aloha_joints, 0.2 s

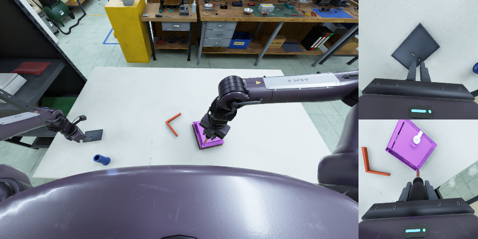R joints 96 44 -110 128 -74 -5 30, 342 -141 220, -1 1 -100, -60 -80 0, 34. L joints 73 67 -124 59 -42 17 -129, 394 591 33, 0 0 -100, -65 -76 0, 10. Torso joints 821. Base. Head 0 60. Camera 122 2 755, 50 0 -87, 0 -100 0
[1.271, 1.165, -2.160, 1.028, -0.733, 0.296, -2.249, 0.09, 1.678, 0.760, -1.916, 2.230, -1.295, -0.093, 0.520, 0.31, 0.821, 0.000, 0.000, 0.000, 0.000, 1.048]

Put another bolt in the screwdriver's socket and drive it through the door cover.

[1.271, 1.166, -2.160, 1.028, -0.734, 0.296, -2.249, 0.09, 1.679, 0.760, -1.915, 2.232, -1.297, -0.091, 0.521, 0.00, 0.822, 0.000, 0.000, 0.000, 0.000, 1.049]
